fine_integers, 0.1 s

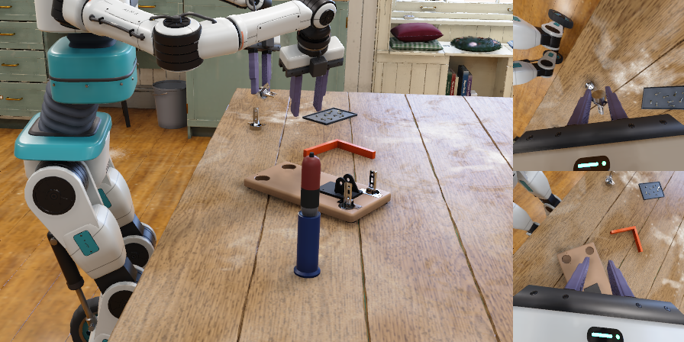R 535 -224 188, 2 44 -90, 96 25 14, 44. L 474 261 99, 0 -33 -94, 78 59 -21, 34. Base. Camera 300 -1710 619, 8 93 -36, 100 -8 1
53500,-22374,18774,-16965,-22733,-5356,4378,47443,26087,9891,12731,26729,-4584,3391,0,0,0

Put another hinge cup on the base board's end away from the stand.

51994,-17911,20805,-13541,-24342,-7173,4377,47845,21022,10824,13585,25067,-6123,7,-16,1,-3
